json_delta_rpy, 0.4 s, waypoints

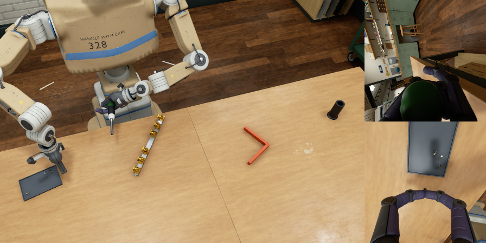R 445 -348 45, 0 -1 -100, -98 -18 0, 0, tips 0 -7 129, 0 6 130. L 240 -151 67, -22 -88 -43, 12 41 -90, 0, tips 0 4 140, 0 19 67. Base. Camera 1150 -151 1131, -54 24 -81, 40 92 1

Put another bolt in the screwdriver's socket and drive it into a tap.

{"right": {"position": {"x": 12.9, "y": 76.8, "z": 19.2}, "rotation": {"roll": 0.3, "pitch": 0.3, "yaw": -44.0}, "thumb": {"thumb_x": 0.0, "thumb_y": 2.0, "thumb_z": -0.6}, "index": {"index_x": 0.0, "index_y": -5.4, "index_z": -3.2}}, "left": {"position": {"x": 0.4, "y": 0.4, "z": 1.6}, "rotation": {"roll": 0.2, "pitch": -0.3, "yaw": 0.0}, "thumb": {"thumb_x": 0.0, "thumb_y": -6.9, "thumb_z": -1.7}, "index": {"index_x": -2.0, "index_y": -30.0, "index_z": -47.0}}, "base": {"forward": 0.0, "left": -0.2, "turn_left": 0.0}}
